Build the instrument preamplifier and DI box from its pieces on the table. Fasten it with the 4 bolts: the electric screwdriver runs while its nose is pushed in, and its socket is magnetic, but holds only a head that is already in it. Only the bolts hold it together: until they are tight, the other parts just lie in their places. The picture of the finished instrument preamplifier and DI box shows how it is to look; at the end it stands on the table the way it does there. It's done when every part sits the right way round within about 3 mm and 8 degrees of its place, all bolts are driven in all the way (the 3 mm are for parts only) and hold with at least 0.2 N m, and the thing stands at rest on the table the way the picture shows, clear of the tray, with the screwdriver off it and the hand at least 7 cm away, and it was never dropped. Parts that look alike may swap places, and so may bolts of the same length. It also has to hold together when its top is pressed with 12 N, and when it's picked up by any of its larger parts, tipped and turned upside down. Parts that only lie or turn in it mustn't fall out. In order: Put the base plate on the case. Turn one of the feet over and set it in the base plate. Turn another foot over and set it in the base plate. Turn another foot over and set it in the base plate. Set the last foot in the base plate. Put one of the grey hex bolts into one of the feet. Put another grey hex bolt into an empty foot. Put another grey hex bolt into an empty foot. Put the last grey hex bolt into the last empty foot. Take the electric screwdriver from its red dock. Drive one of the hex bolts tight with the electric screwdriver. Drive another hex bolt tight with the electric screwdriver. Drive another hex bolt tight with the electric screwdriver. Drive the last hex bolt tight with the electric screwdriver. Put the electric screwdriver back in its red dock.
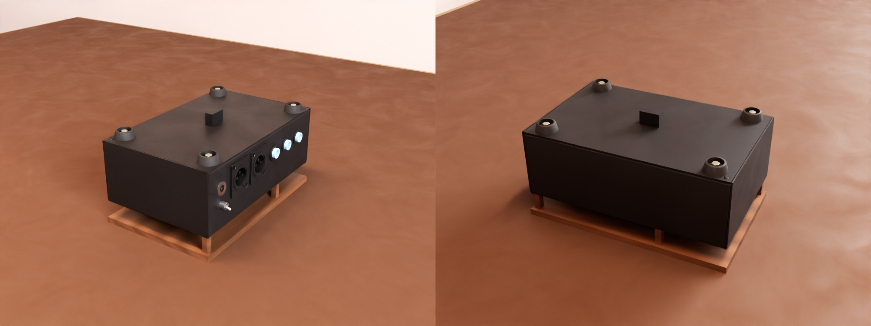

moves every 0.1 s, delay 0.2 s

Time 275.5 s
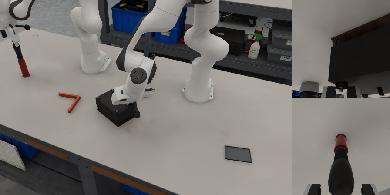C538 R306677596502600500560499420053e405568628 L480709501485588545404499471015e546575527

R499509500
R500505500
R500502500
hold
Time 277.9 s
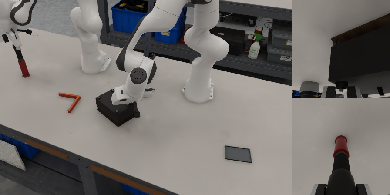C538 R306682596502600500560499420037e401568625 L480709501486588545404499471015e546574527

R499457499 L520469485497489494500
R500453499 L526467480497486492500
R500453500 L530467477496484491503
R500453500 L533467476496483491500
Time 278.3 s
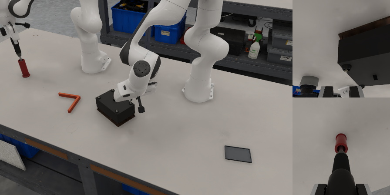C538 R306670595502600500560499420037e408568630 L484699498486589542407503462021e555571532

R502456494 L534467475496483491503e534495519
R509466479 L534469474496483491500
R516477464 L534470473496483491503
R520485455 L535471474496483491500
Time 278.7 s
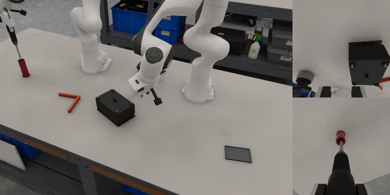C538 R307651595502600500560498420037e415569635 L498685488488593534421511440027e570567541

R522489452 L536472473496483492500
R524491452500500500500 L537474472495482493500
R526490454 L538476472495482493500
R529490456 L538477472495482493500
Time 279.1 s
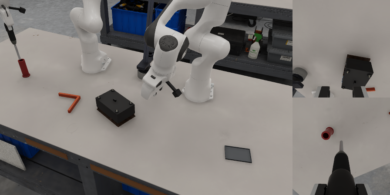C538 R315644577502600500560499420037e417569635 L512673476491596526440515421030e580567549

R531492458 L539479471495482494505
R533494459 L540481470495482494500
R535495460 L540484470494482495500
R537495462 L540485469494481495497
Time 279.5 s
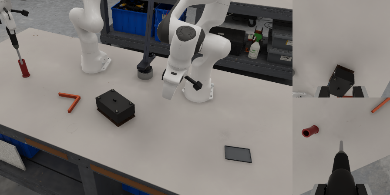C538 R327641558502600500559499420037e418569633 L528663464494598517465514407030e584568555

R538495464 L540487469494482495500
R540496467500499500500 L538489471495483496500
R542497469 L533492475495485497500
R544498472 L525494481496489498500
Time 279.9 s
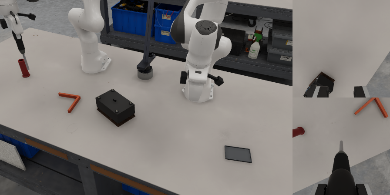C538 R343639542502600500559499420037e418569632 L545657451497600508492507401032e583568557

R546499475 L517496487497493498500
R548500477 L511498491498496498500
R549501479500500500500 L508499493499497499500
R550502481 L505499496499498499500
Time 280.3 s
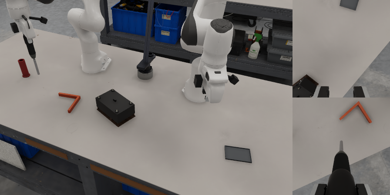C538 R361638530502600500560499420037e420569632 L557654443499600502510502400032e582568555

R551502484 L503499498
R551503488
R552503491 L500500499500499500500
R552503493
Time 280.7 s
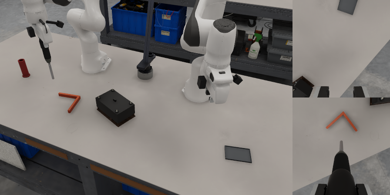C538 R383639522501600500560499420037e422569633 L559653441500600501513500401032e582568555

R552504496
R552506499
R551508502
R551508505
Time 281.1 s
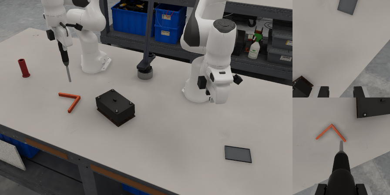C538 R405641519502600500560499420037e424570635 L559653441500600501514500401032e582568554

R551508508
R551509510499500500500
R549510512
R546510513500499500500
